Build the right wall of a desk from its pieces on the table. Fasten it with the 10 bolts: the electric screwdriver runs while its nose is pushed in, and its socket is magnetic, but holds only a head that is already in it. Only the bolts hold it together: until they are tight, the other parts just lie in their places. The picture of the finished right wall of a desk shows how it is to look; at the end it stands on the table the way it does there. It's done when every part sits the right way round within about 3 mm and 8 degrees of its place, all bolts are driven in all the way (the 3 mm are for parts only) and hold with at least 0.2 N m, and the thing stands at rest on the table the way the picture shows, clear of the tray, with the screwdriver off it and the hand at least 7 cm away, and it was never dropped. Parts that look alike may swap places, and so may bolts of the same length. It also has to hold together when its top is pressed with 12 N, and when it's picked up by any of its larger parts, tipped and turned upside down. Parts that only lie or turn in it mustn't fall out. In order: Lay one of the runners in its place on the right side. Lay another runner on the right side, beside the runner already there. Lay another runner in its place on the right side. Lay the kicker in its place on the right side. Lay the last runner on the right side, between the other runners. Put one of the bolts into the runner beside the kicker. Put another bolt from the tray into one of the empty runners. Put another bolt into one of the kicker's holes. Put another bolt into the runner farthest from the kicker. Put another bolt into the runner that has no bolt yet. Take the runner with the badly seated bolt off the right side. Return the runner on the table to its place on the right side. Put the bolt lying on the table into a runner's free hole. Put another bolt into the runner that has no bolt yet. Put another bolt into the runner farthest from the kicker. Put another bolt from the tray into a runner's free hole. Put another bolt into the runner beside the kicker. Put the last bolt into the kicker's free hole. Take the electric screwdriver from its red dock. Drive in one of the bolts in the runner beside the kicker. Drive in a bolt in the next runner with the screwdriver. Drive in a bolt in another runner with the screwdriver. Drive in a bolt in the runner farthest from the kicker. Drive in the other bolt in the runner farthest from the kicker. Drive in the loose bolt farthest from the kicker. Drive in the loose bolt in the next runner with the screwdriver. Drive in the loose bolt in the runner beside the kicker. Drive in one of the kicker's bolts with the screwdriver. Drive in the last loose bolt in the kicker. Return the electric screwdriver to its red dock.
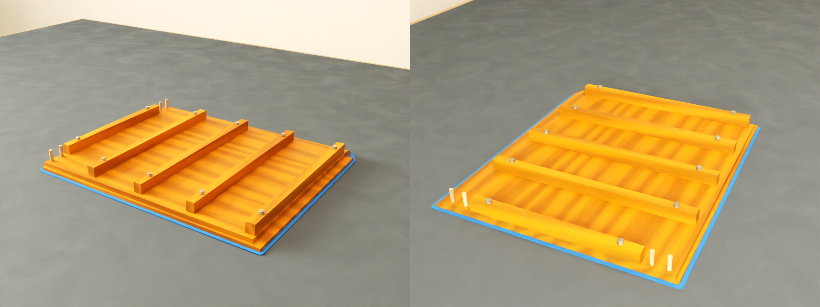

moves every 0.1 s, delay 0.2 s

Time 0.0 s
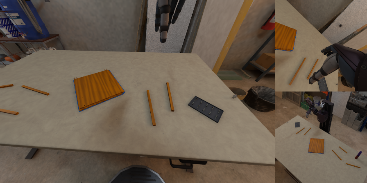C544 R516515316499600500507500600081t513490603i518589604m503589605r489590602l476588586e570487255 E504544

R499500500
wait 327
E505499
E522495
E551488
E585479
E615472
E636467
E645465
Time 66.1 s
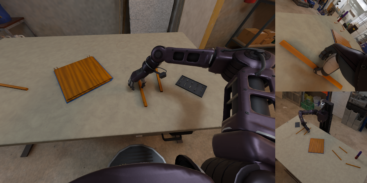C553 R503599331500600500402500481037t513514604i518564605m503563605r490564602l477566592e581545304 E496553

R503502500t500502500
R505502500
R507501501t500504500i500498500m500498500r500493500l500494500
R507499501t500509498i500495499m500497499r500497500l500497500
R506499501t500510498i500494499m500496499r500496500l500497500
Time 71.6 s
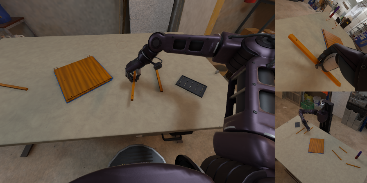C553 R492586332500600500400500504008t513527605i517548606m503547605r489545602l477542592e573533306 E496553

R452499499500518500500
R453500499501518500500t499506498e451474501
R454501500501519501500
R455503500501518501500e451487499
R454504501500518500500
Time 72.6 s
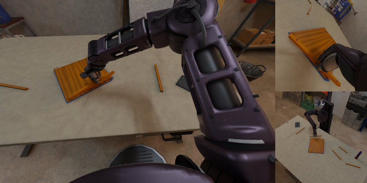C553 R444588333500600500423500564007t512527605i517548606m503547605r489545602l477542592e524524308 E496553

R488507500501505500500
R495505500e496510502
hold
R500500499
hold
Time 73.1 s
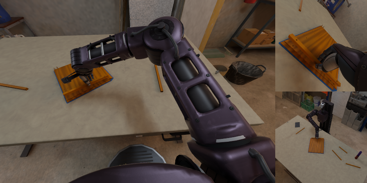C553 R436593334499600500431499572007t512527605i517548606m503547605r489545602l477542592e518531308 E496553

hold
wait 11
R499501499500500499500t501505499
R499504499501500498500
R499506499502500497500
R499505499503500497500
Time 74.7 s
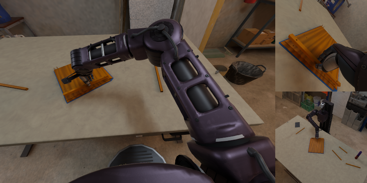C553 R436593333500600501431500572008t513527605i517548606m503547605r489545602l477542592e517531308 E496553

R499504499
R500504498501500499500
R500503499
R500502499
hold
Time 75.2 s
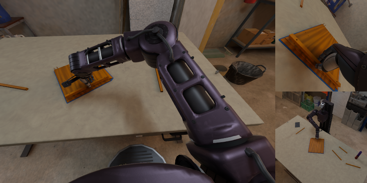C553 R436596333504600504431500572008t513527605i517548606m503546605r489545602l477542592e515532308 E496553

hold
hold
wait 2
Re508528509
hold
hold
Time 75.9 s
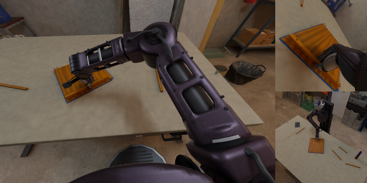C552 R436596333504600504431500572008t513527605i517548606m503546605r489545602l477542592e517536309 E496553

hold
hold
hold
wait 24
R500500499500499500500
R499500499
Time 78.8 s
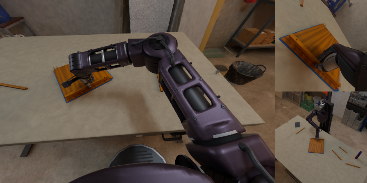C553 R436595333504600504431500572008t513527605i517548606m503546605r489545602l477542592e518538310 E496553

R499501499
hold
R500502499
R500502499
hold
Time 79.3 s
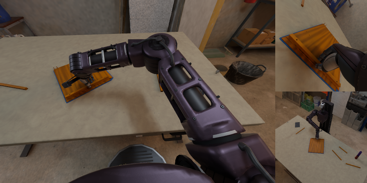C553 R436596333504600504430500572008t513527605i517548606m503546605r489545602l477542592e518539310 E496553

hold
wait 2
Re504521504
hold
hold
Rt500505499i500497499m500498500
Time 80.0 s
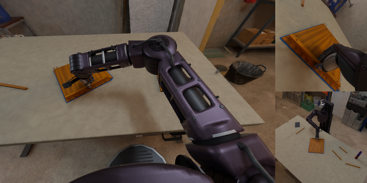C553 R436596333504600503430500572008t513527605i517547606m503546605r489545602l477542592e518543311 E496553

R500500499
hold
hold
Rr500499500
Rm500498499
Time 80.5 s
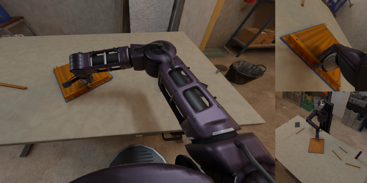C553 R436596333504600504430500572005t513528605i517547605m503546606r489545602l477542592e518543311 E496553

hold
Rt500505498i500497499
Rt500504499r500499500l500499500
hold
Rm500498499
Rr500499499
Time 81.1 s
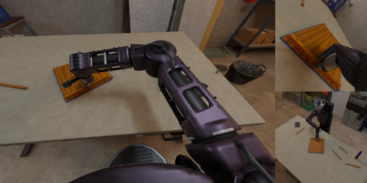C553 R436596333504600504430500572003t513530605i517546605m503545605r489544603l477541592e519543311 E496553

hold
hold
Rt500502500i500499500m500499500
Rt500499500i500501500m500501500r500500501
Rt500498500i500503500m500503500r500503501l500503500
Rt500497500r500503500
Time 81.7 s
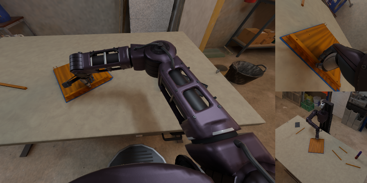C553 R436596333504600504430500572004t513529605i517546605m503545605r489544602l477541592e519543311 E496553

Rl500503500
Rt500501500m500503500r500504500l500505500
Rt500496500i500507500m500509500r500508500l500511500
R500498499t500498499i500505500m500506500r500506500l500509500
R500495499t500494499i500508500m500508500r500509500l500511500e502504501
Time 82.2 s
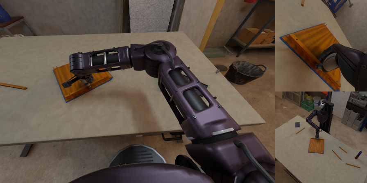C553 R436596333504600504430500572011t513527605i517549605m503550605r489550602l477548592e518543311 E496553

R500491499t500498500i500503500m501502500r500503500l500505500
R499488499t500496500i500505500m501504500r500505500l500507500
R498482499t500499500i500501500m500501500r500501500l500502500
R499482499t500497500i500503500m500503500r500503500l500503500
R500486500
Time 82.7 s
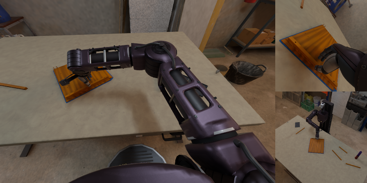C553 R436591333504600504430500572024t513521604i517558605m504557605r489558602l476560592e519542311 E496553

R500492500
hold
R500499499
hold
hold
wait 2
